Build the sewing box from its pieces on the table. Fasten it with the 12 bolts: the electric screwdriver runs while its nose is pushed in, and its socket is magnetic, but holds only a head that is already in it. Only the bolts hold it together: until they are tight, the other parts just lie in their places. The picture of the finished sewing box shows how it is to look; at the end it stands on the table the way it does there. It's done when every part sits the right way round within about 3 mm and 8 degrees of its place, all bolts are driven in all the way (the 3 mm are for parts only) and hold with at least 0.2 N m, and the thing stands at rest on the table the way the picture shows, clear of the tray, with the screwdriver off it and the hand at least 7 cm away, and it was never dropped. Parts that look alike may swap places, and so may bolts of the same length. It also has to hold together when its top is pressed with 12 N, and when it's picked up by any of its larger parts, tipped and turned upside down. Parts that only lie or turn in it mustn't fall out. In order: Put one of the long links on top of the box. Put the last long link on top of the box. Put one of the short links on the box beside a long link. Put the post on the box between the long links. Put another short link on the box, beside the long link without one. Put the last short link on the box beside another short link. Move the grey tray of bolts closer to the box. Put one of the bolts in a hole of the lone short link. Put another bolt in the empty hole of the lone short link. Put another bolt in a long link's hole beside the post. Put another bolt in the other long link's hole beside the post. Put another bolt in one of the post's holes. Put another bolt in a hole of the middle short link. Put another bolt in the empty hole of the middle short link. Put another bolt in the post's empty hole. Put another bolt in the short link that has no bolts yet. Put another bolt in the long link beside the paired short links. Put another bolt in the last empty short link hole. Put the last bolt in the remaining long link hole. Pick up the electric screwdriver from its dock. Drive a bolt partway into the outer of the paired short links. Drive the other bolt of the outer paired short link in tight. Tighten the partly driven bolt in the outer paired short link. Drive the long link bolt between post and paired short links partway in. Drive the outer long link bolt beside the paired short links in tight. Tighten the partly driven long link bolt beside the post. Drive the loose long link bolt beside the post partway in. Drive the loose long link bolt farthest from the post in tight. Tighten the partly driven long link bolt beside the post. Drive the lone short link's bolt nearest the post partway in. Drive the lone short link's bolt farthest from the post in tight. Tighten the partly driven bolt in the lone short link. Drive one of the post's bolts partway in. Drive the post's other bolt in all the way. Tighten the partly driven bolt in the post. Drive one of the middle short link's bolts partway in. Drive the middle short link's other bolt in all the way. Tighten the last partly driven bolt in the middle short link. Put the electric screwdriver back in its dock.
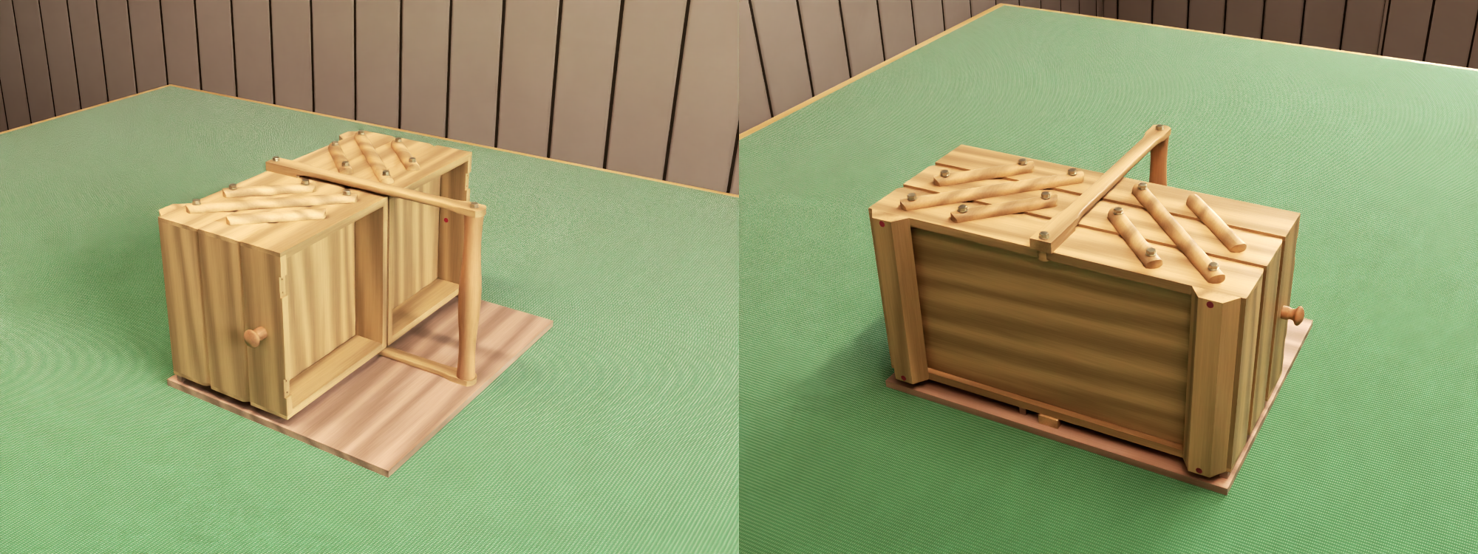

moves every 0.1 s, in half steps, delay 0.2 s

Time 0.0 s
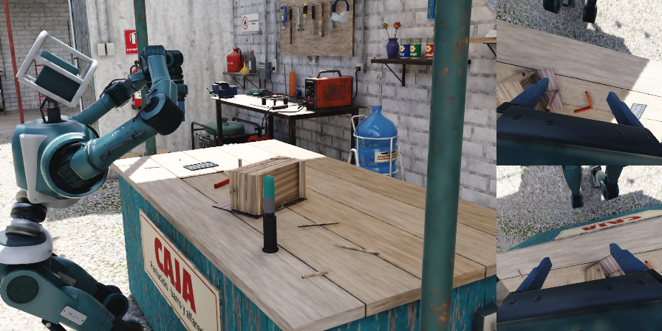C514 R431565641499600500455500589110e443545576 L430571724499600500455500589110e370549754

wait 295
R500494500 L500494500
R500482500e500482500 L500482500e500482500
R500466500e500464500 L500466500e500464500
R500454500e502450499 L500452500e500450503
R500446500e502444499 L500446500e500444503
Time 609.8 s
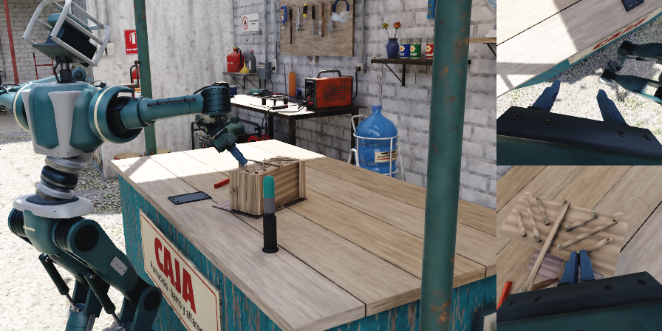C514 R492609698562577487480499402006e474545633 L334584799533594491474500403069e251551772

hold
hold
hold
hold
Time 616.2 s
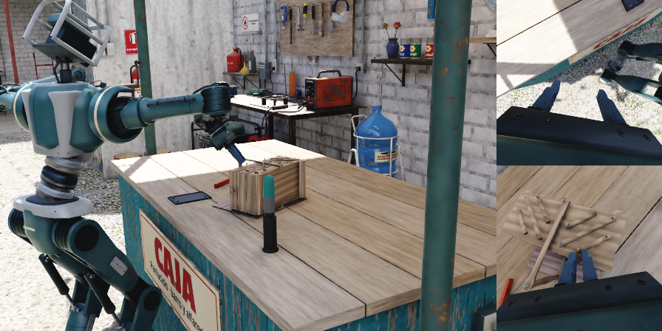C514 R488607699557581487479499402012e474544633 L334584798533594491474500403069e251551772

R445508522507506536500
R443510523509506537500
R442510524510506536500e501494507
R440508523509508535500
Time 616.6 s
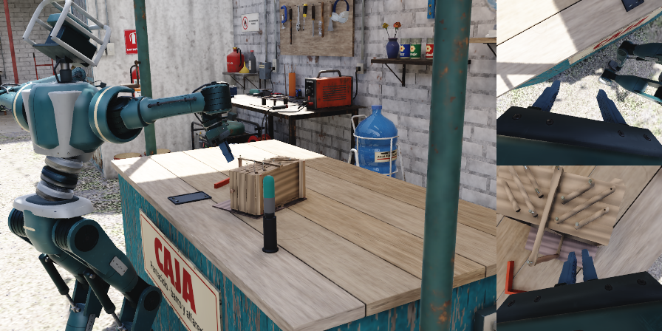C514 R476607704534593490475499403012e474544635 L334584799533594491474500403069e251551772

R439506524509510535500
R437506525510512536500
R437506528510516533500
R434504531512518532500
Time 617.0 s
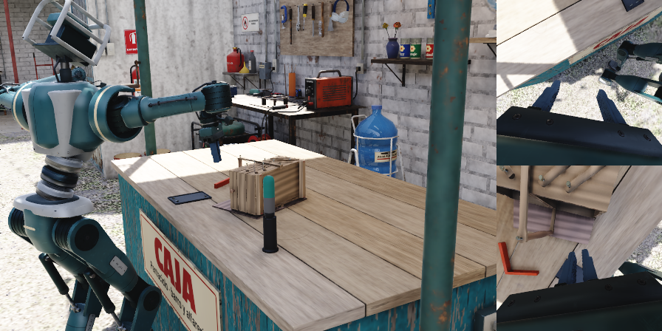C514 R463608709509599495469499405012e474543637 L334584799533594491474500403069e251550772

R432502535512520529500
R435498538514522528500
R436502540514526525500e502498517
R436514540511528522500
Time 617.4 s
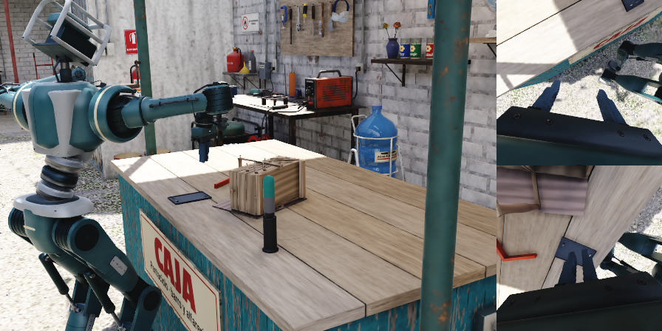C514 R450608717488599504456499410012e475544640 L334584799533594491474500403069e251550772

R435534538511530519500
R437558531510530515500
R439572524509530511500
R439580521508532506500
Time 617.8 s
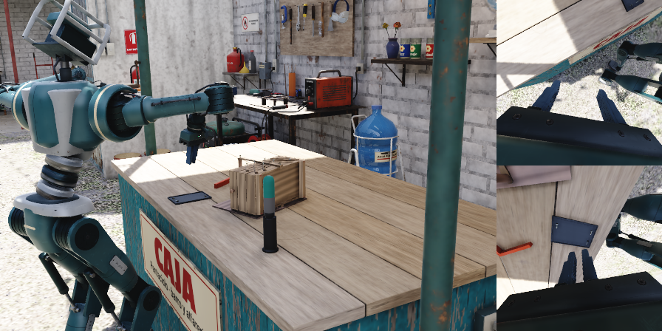C514 R437615725477596516438498422012e476546645 L334584799533594491474500403069e251550772

R444568517508524506500e502544536
R455542513505510506500e499578511
R477520507503506503500e494604484 Le500502500
R500512500502508499500e487608469
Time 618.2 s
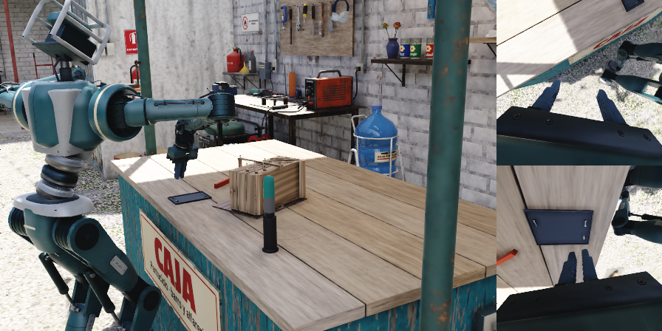C514 R426628729476594524426498433012e476556651 L334584799533594491474500403069e251550772

R503510500502508499500e482588473
R496516501500506500500e480578483
R493512504501506502500e480570489
R494512502e480562489
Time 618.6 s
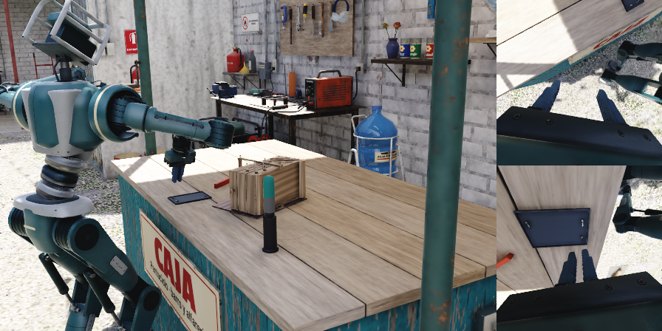C514 R425631729477594525423498436012e473576647 L335584798533594491474500403069e251550771

R491512502503504500500e481554493
R491510505503504500500e479546494
R491512502500506500500e478544496
R491512502500506500500e478538496
